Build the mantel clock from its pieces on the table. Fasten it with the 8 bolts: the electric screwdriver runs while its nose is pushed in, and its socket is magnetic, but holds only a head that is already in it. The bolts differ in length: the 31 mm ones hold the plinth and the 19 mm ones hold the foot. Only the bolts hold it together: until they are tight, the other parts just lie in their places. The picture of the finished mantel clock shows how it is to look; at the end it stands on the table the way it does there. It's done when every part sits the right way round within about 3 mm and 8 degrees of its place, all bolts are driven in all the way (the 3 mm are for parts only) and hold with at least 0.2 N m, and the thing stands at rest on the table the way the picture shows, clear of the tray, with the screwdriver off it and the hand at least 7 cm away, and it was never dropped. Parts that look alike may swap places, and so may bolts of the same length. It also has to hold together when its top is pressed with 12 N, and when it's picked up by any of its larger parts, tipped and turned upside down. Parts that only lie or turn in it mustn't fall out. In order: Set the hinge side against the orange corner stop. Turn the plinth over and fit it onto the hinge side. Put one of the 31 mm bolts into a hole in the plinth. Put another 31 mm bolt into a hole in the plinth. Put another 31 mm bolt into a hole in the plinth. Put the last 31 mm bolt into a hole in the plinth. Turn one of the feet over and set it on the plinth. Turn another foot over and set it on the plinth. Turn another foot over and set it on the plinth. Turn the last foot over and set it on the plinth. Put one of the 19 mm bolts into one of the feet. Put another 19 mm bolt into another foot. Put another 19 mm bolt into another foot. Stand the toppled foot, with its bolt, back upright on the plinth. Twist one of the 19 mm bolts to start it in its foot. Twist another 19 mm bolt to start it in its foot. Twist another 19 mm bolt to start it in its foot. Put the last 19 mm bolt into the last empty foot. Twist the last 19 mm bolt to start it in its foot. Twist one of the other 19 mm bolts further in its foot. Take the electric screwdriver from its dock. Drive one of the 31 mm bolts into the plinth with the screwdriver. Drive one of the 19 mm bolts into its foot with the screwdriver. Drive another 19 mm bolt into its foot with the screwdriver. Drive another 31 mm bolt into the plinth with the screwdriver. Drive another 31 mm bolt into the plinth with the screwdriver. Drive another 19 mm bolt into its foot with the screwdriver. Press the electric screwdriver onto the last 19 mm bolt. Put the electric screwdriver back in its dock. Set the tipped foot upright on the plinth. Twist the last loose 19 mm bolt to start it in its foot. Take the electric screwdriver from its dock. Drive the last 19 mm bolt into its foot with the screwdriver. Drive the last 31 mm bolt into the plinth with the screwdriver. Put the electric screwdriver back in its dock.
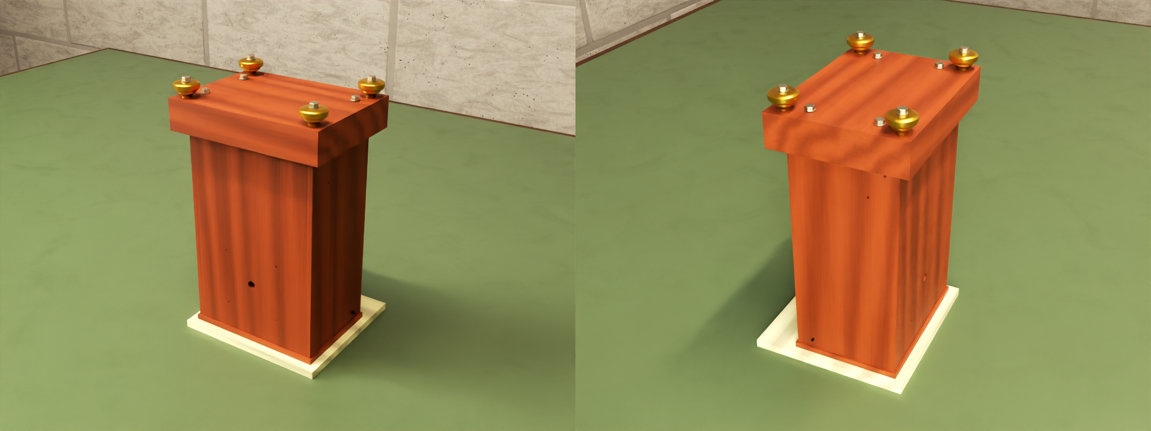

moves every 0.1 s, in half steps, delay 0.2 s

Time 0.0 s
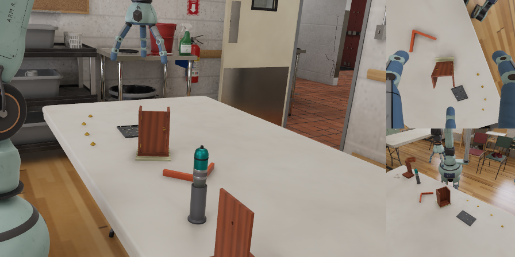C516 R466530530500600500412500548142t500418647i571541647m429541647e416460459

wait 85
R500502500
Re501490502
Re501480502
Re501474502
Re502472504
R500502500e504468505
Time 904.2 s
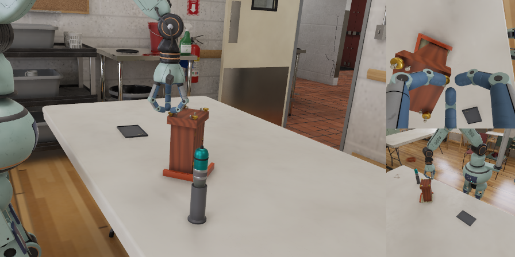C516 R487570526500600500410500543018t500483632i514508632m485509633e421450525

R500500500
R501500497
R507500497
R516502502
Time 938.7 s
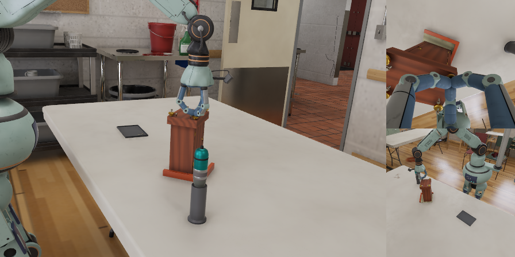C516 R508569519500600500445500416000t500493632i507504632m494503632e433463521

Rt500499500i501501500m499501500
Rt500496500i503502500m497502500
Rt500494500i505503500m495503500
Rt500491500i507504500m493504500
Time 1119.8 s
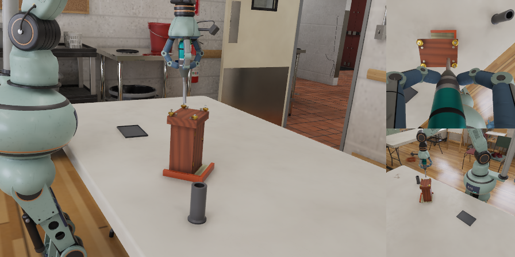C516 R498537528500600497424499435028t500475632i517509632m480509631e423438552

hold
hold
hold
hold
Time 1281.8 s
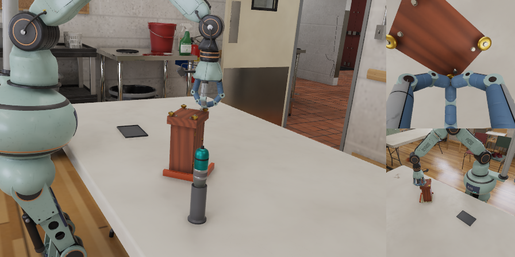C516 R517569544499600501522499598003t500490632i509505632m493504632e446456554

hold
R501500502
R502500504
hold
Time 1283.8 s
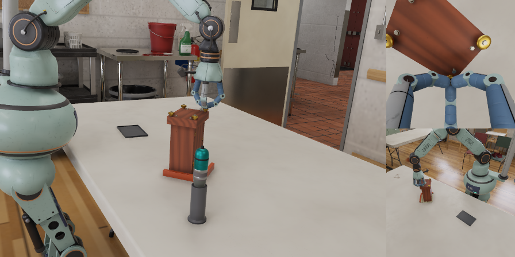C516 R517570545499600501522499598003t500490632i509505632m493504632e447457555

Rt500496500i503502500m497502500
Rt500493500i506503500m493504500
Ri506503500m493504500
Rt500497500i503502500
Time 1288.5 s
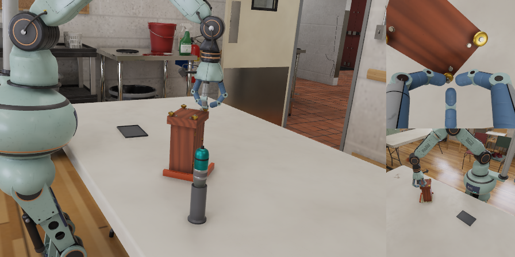C516 R518570546499600501522499598018t500483632i515509632m485509632e447457555

R508500494
R516500491
R514500492
R504500494
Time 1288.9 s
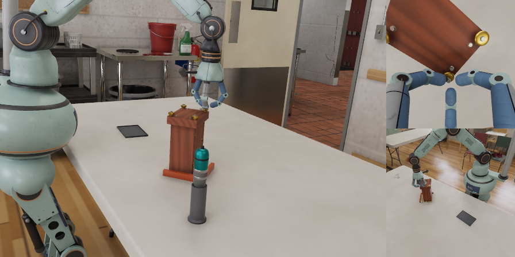C516 R519570545499600501522499598018t500483632i515509632m485509632e448459555

R500500496
hold
R499500498
R499500498
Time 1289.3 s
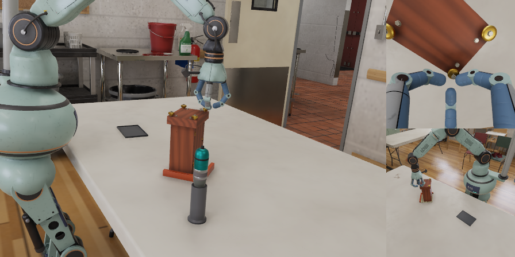C516 R520570544499600501522499598018t500483632i514509632m485509632e449459554

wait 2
Ri501499500
R499500503
R491500504
R479502502
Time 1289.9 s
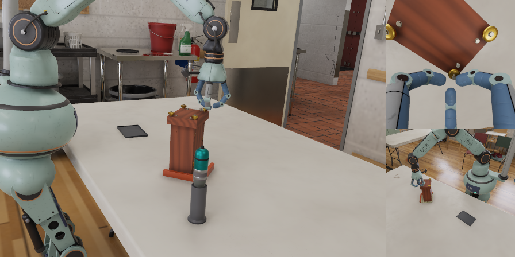C516 R520570544499600501522499598019t500483632i515509632m485509632e448459554

R483502501
R494500501t500505500i496498500m503498500
hold
Ri496498500m504498500
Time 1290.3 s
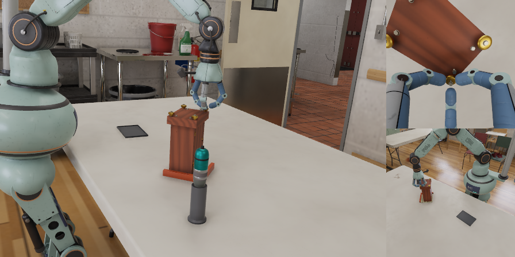C516 R517570544499600501522499598017t500484633i515508632m485509632e447457554

Rt500504500i496498500m504498500
Rt500504500i496498500m504498500
Rt500504500i496498500m504497500
Rt500505500i496498500m504497500
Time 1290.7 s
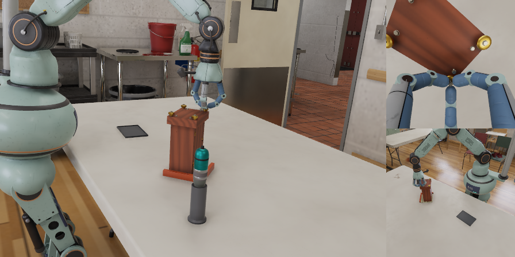C516 R517570545499600501522499598006t500490633i510505633m490506632e447457555

Rt500501499i499499499m501499499
Ri498499498m501499498
R500502500
hold
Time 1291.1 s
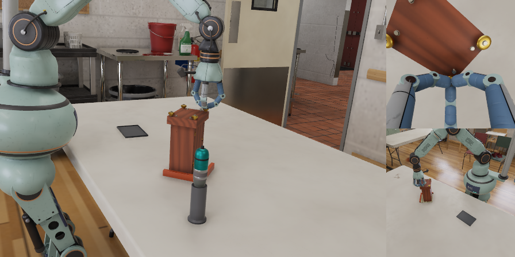C516 R517570545499600501522499598004t500491633i509505633m491505633e447457555

hold
hold
hold
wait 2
R500500500500510500500
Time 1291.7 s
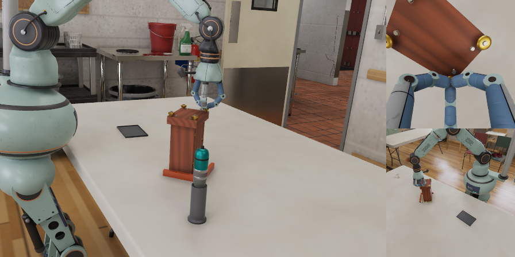C516 R517570545499600501522499598004t500491632i509505632m491505632e447457555

R500500500500546500500
R500500500500582500500
R500502500500596500500
R500502500500598500500
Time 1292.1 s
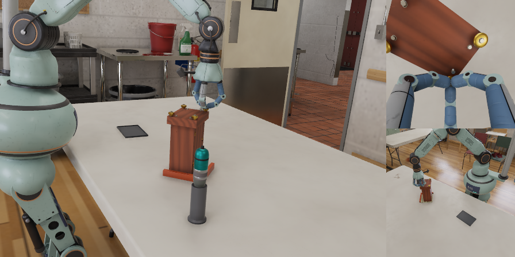C516 R517570545499600501545499589004t500491632i509505632m491505632e447457555

R500500500498598501500
R500500500498600501500
R502502499500600500500
R502502499500600500500
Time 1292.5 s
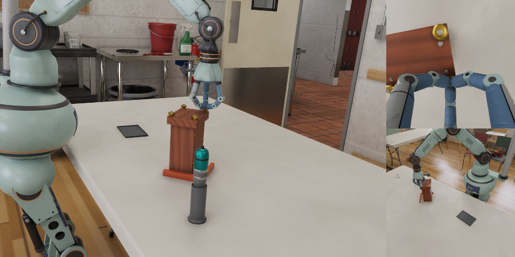C516 R517570545500600500594500534004t500491632i509505632m491505632e447457555

R500500500500598500500
R500500500500600500500
R500500500500600500500
R500502500500600500500
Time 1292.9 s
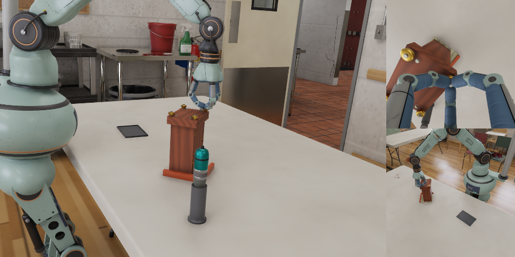C516 R517570545499600500592501460004t500491632i509505632m491505632e447457555

R500502500500598500500
R500502500500600500500
R500500500501600502500
R500500500501600502500
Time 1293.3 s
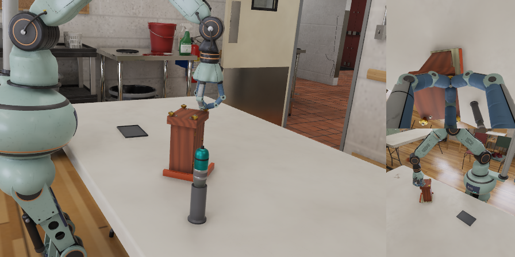C516 R517570545499600500539501408004t500491632i509504632m491505632e447457555

R500502500498600501500
R500502500498600501500
R500500500500600500500
R500500500500600500500
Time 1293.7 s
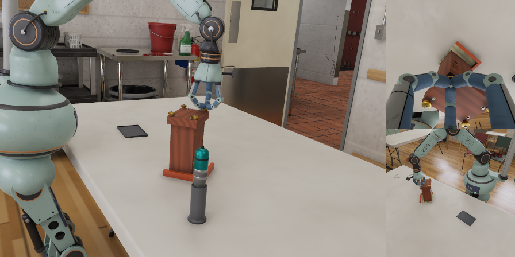C516 R517570545498600501465500406004t500491632i509505632m490505632e447458555

R500502500498598501500
R500500500498588501500
R500500500500554500500
hold
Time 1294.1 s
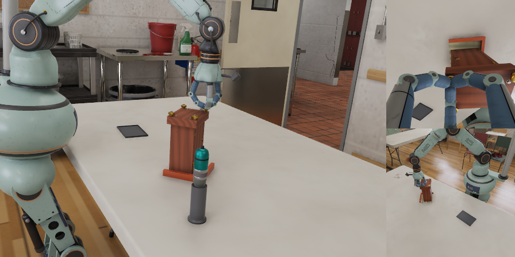C516 R517570545499600501410499456004t500491632i509505632m490505632e447458554

R500502500500502500500i499500500m501500500
Rt500499500i501501500m499501500
Rt500496500i503502500m497502500
R500500500t500493500i505503500m495503500
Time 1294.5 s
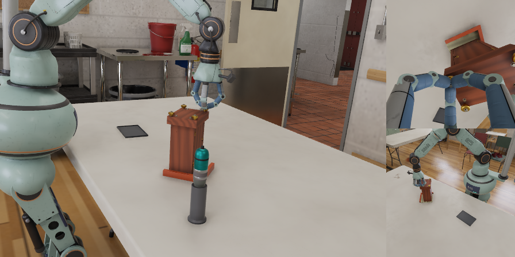C516 R517570545499600501404499470004t500491632i509505632m490505632e447458554

Rt500492500i506504500m494503500
Rm497502501
Rt500498501
R500498500i500500501
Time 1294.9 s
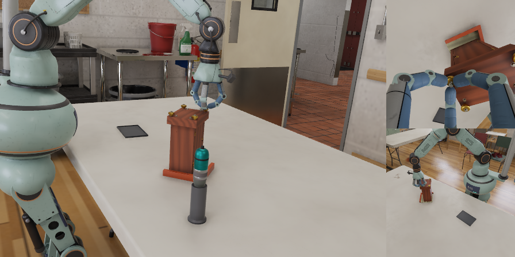C516 R517570545499600501405499470017t500484632i514508632m485508632e447458554

R500494500
R500492500
R500486500
R500482500
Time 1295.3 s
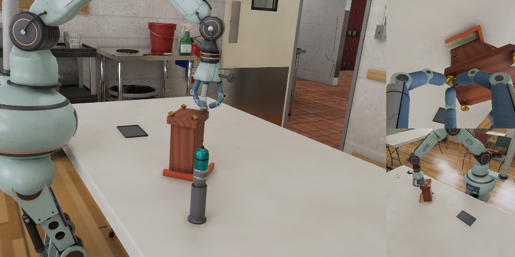C516 R517569545499600501405499470019t500483633i515509633m485509633e447457554

R500478500
R500476500
R500476500
R500478500
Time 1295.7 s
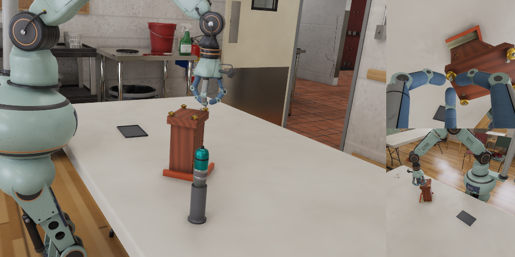C516 R517565545499600501405499470018t500483633i514508633m485509633e445455555

hold
hold
hold
hold
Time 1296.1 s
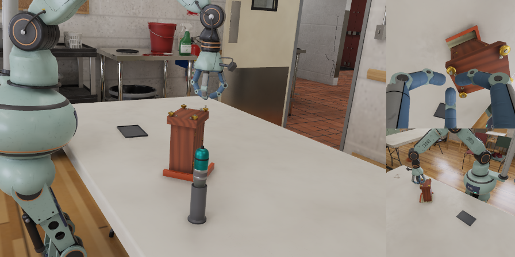C516 R517562545499600501405499470018t500483633i514508633m485509633e444454555

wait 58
R500500500500492500500
R500500500499458498500
R500500500499424498500
R500500500499410498500
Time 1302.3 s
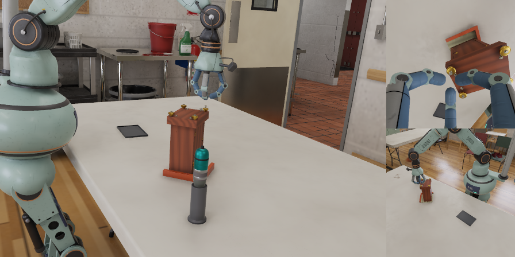C516 R517562545499600501407499464018t500483633i514508633m485509633e444454555

R502500499499408498500
R502500499500408500500
R500500500500410500500
R500500500500410500500
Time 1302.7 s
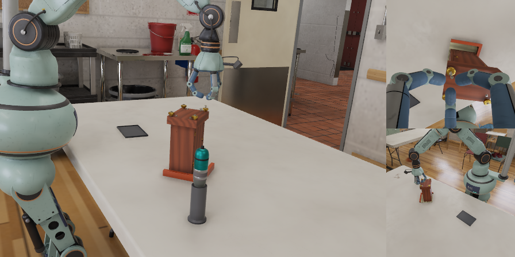C516 R517562545500600500450500413018t500483633i514508633m485509633e444454555

R500500500500410500500
R502500499500408500500
R502500499500410500500
R502500499500410500500
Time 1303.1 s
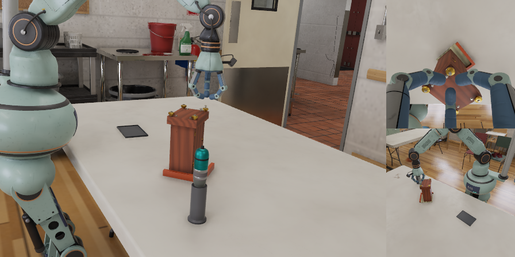C516 R517562545500600500517500402018t500483633i514508633m485509633e444454555

R503500501500408500500
R503500501500408500500
R501500502500410500500
R500500500500410500500
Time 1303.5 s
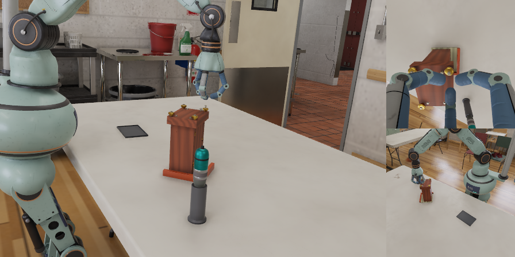C516 R518562545500600500577500436018t500483633i514508633m485509633e444454555

R502500499500410500500
R503500501500410500500
R501500502500408500500
R500500500500408500500
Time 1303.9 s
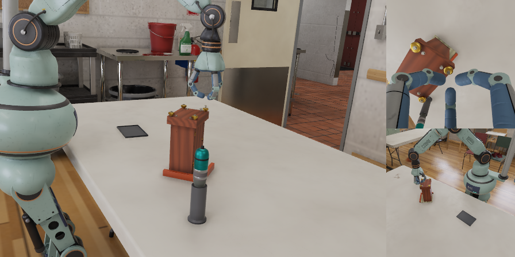C516 R518562545500600500600500499018t500483633i514508633m485509633e444454555

R500500500500410500500
R500500500500410500500
R500500500500410500500
R500500500500408500500
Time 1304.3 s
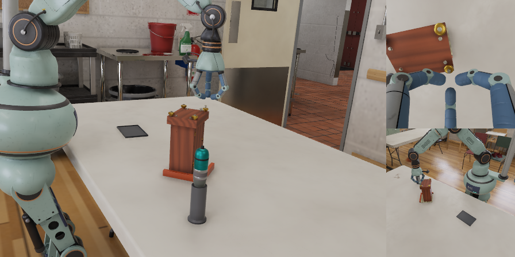C516 R518562545500600501577500564018t500483633i514508633m485509633e444454555

R500500500500418500500
R500500500500452500500
R500500500500484500500
hold
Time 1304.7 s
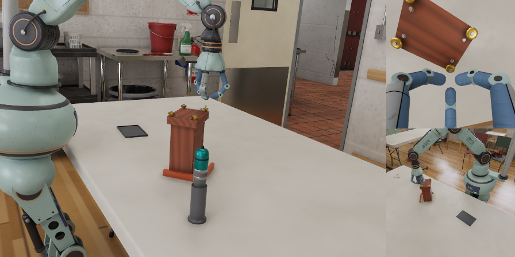C516 R518562545499600501525499597018t500483633i514508633m485509633e444454555

hold
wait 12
R500502500
R498512501
R496522500
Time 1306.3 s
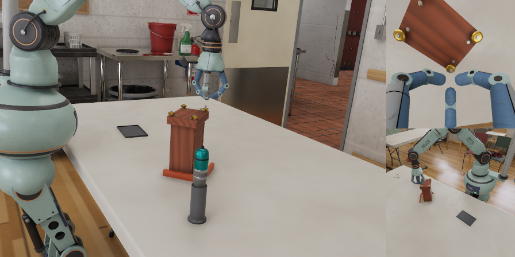C516 R518562545499600501522499598018t500483633i514508633m485509633e444455555

R495528498
R495528498
R497522499
R498516501
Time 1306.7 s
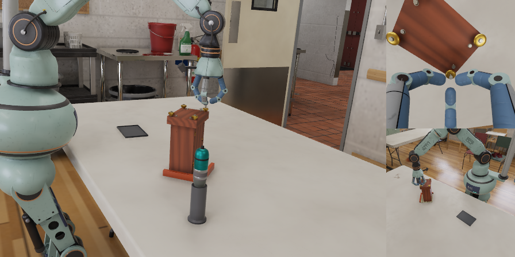C516 R517567545499600501522499598018t500483633i514508633m485509633e446456555

R501510502
R501506502
hold
Rt500504500i497498500m503498500
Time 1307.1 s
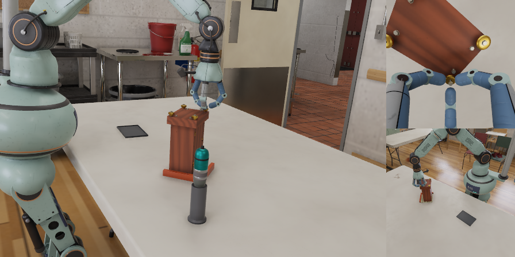C516 R517570545499600501522499598018t500483633i514508633m485509633e447457555

Rt500506500i495497500m505497500
hold
Ri495497500m505497500
Rt500498500i495497500m505497500
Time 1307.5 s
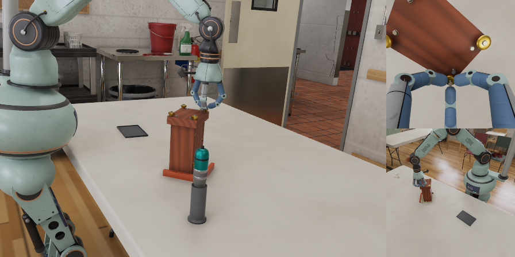C516 R517570545499600501522499598009t500488633i511506633m489506633e447457555

Ri495497500m505497500
Rt500501499i499500499m501500499
R501502497t500503499i498499498m502499498
R501502497
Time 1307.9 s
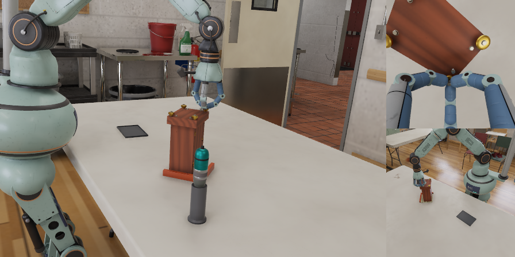C516 R517570545499600501522499598005t500486633i507504634m492504634e447457555

Rt500502499
hold
hold
R500500500500510500500
R500500500500546500500
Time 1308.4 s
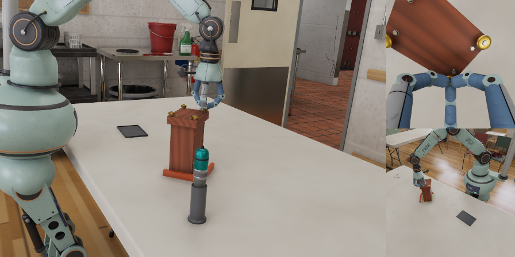C516 R517570545499600501522499598004t500489632i508505633m492505633e447457555

R500500500498582501500
R500502500498598501500
R500502500500598500500
R500500500500600500500
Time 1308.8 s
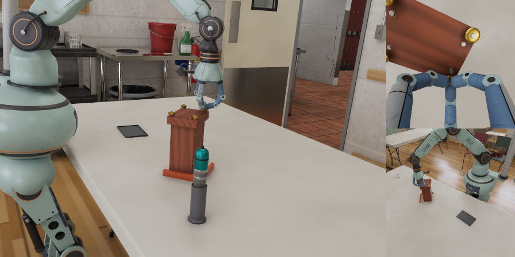C516 R517570545499600500561500580004t500489632i508505633m492505633e447457555

R500500500500600500500
R500502500500600500500
R500502500500600500500
R500502500500600500500
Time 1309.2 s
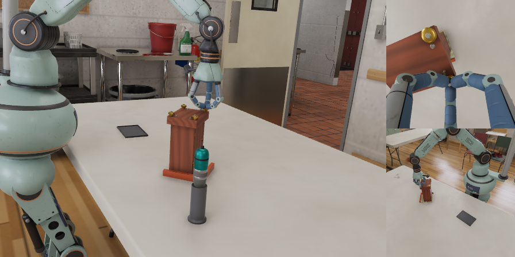C516 R517570545499600500599501516004t500489632i508504633m492505633e447457555

R500500500501600502500
R500500500501600502500
R500502500500598500500i498500499
R500500500500598500500
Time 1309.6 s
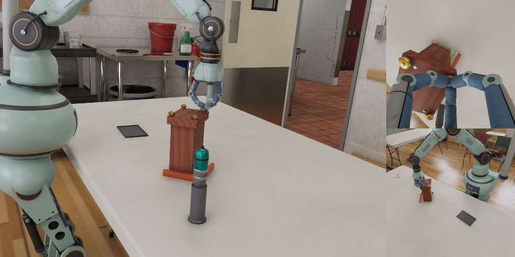C516 R517570545499600501582502443004t500489632i508504632m492505633e447458554

R500500500498600501500
R500502500498600501500
R501500502500600500500m501497498
R501500502500600500500i499499499
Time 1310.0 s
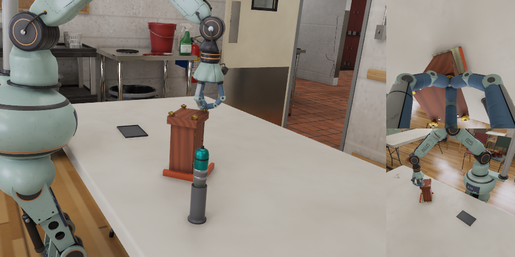C516 R517570545499600501520501402004t500489632i507505632m492505633e447458554

R500500500500600500500
R500502500500598500500
R501500502498600501500
R501500502498600501500
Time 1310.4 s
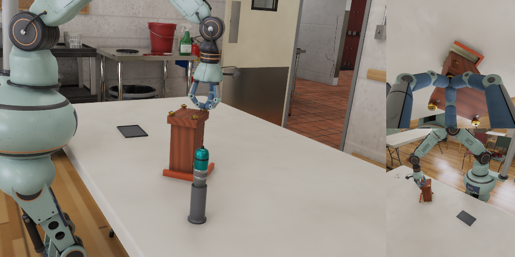C516 R517570545499600502448501415004t500489632i507504632m492505632e447457554

R501500502500590500500
R500502500500554500500
R502500499m501499500
Ri499500500
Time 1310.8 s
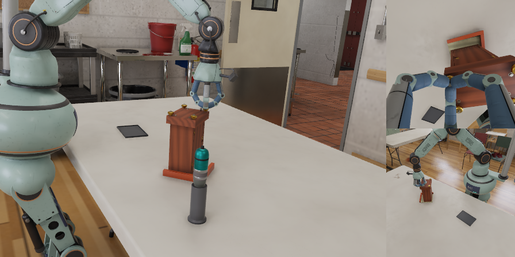C516 R517570545500600502405500468004t500489632i508505632m492505632e447457554

Rt500499500i501501500m499501500
Rt500496500i503502500m497502499
Rt500494500i506503500m495503499
Ri507503500m494503500
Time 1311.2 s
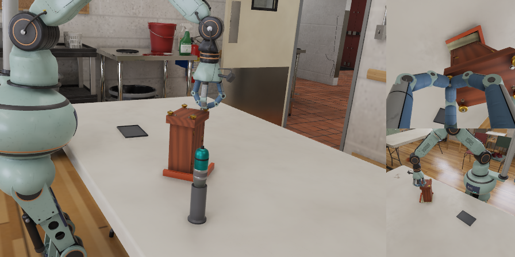C516 R517570545500600501404500471005t500489632i508505633m491506633e447457554

Ri505502500
Rm498501500
hold
R500496500
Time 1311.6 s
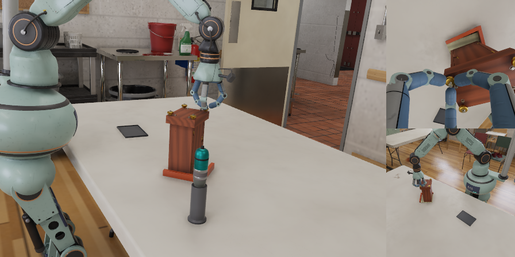C516 R517570545500600501404500470018t500483632i514508632m485509632e447457554

R500492500
R500486500t500500501m500500501
R500482500
R500478500
